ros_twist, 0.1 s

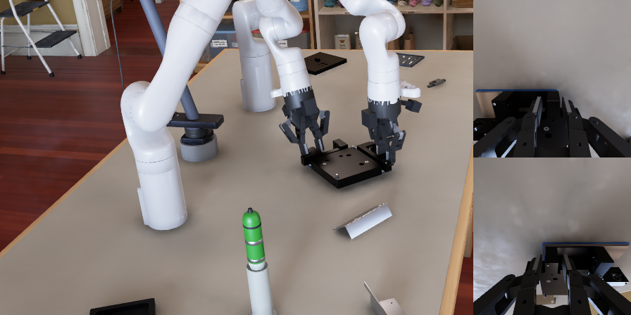R 317 -12 47, 25 -24 -94, 71 70 1, 32. L 504 -20 48, 0 0 -100, 70 -71 0, 32. Camera 810 -1582 851, -36 82 -44, 93 35 -12

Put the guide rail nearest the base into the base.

right_twist: {linear: {x: -0.005, y: 0.001, z: 0.010}, angular: {x: 0.00, y: 0.00, z: 0.00}}
right_gripper: {position: 0.032}
left_twist: {linear: {x: 0.000, y: 0.000, z: 0.005}, angular: {x: 0.00, y: 0.00, z: 0.00}}
left_gripper: {position: 0.032}
